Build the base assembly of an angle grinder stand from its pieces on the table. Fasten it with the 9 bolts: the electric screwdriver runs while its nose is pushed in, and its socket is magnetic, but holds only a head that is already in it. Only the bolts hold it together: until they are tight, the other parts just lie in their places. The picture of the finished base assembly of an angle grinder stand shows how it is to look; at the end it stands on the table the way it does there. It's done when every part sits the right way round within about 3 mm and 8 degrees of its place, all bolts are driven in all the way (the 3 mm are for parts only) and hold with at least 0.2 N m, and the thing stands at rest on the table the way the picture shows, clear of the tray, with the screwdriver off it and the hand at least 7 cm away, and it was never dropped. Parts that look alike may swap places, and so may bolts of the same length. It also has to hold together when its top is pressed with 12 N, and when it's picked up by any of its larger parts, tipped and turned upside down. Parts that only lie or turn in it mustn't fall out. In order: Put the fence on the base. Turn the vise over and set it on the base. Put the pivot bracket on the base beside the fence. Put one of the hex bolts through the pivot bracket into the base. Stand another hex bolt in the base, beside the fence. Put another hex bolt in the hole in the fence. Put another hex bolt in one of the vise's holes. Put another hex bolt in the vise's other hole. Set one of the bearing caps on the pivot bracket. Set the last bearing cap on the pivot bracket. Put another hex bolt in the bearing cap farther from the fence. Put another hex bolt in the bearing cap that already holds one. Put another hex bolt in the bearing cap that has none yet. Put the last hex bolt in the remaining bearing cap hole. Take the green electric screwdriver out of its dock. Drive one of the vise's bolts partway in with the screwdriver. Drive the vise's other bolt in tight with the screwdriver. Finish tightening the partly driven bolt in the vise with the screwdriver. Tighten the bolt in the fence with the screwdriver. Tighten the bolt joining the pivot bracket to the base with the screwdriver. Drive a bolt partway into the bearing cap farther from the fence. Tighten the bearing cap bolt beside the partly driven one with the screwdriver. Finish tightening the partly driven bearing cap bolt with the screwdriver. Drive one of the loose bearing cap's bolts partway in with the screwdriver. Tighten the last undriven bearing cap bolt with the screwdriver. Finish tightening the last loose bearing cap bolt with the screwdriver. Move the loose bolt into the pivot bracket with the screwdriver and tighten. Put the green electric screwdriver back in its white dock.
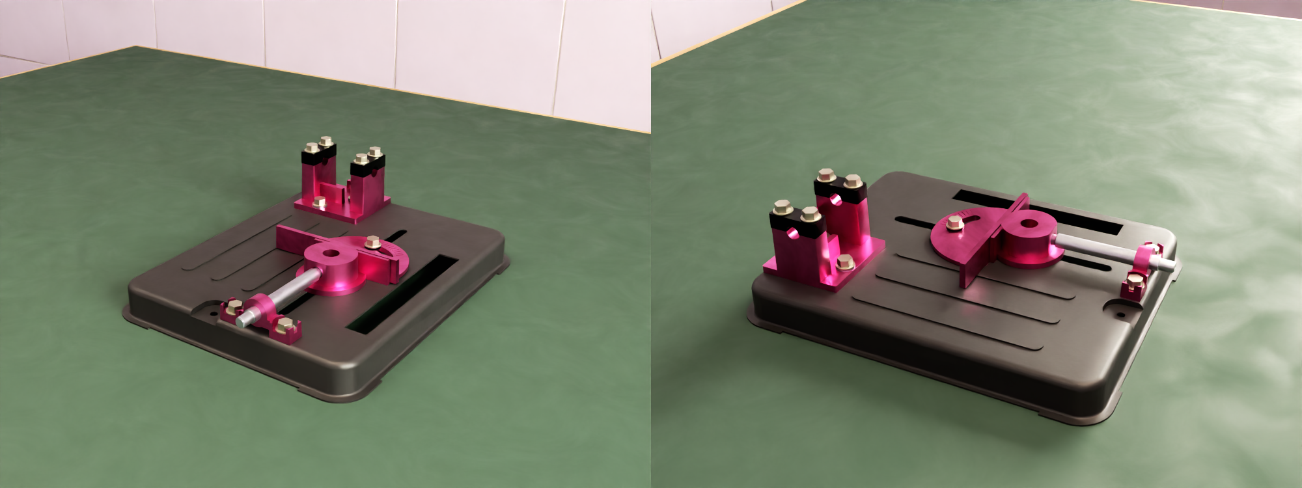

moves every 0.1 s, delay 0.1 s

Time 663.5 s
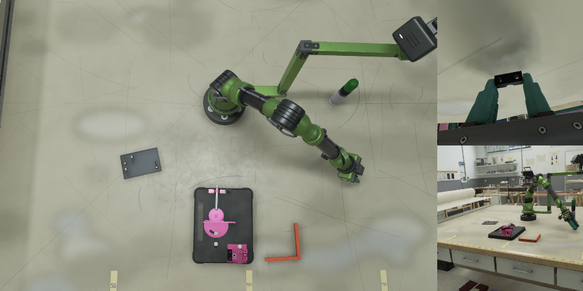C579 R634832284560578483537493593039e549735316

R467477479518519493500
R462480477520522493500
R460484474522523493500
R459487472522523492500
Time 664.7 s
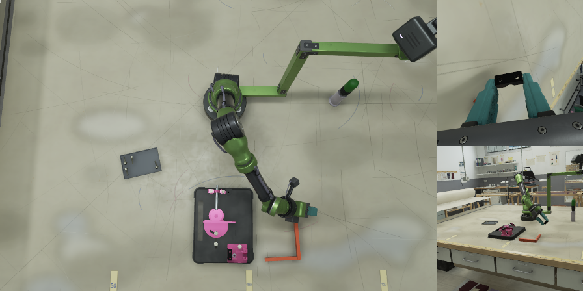C579 R580817249570570492569429483039e507728305

R456499471524521495500
R455499471524521495500
R455499471525520495500
R456500471525520495500
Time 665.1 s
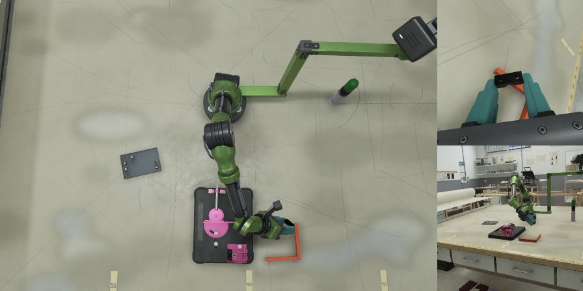C579 R560816236574567494550440438039e501732301

R456501471525520496500
R454502470525519496500
R455504471525518496500
R459505473524518496500
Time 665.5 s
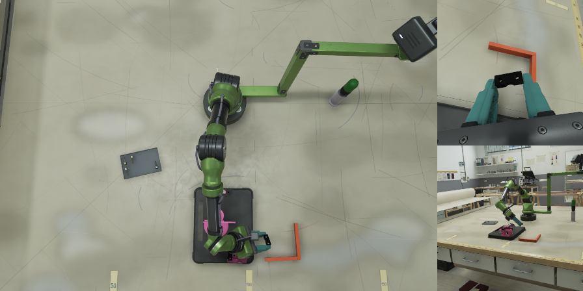C579 R538817221577564498520473406039e495745292

R466506478520516497500
R474507483516512498500
R483507488511508498500
R490506493506504499500
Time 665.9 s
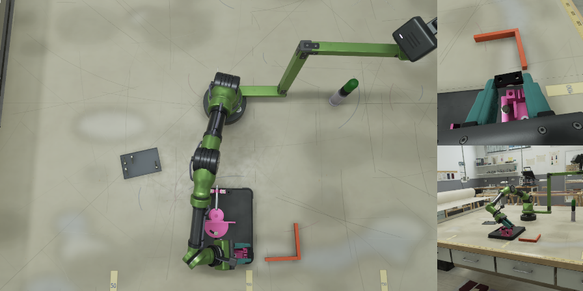C579 R526820214579561499501498400039e491758286

R495504497502502500500
R499502499500501500500
R500501499
hold
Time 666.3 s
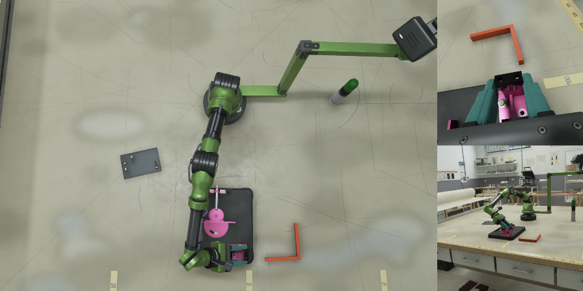C579 R524821213579561499499500400039e491759285

hold
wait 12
R500501500
R500502500501500499500
R500504499
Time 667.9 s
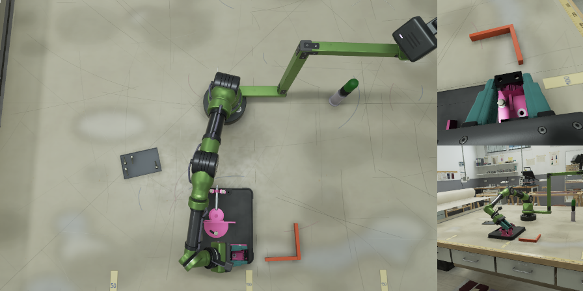C579 R524822213580560499499500400039e491760285

R499506499500501500500
R500506499500501500500
R500505499
R500505500501500500500
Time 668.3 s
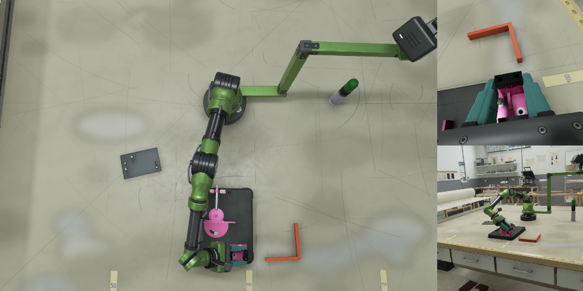C579 R524824212580560499498500400039e491762284

hold
R500502500
hold
hold
hold
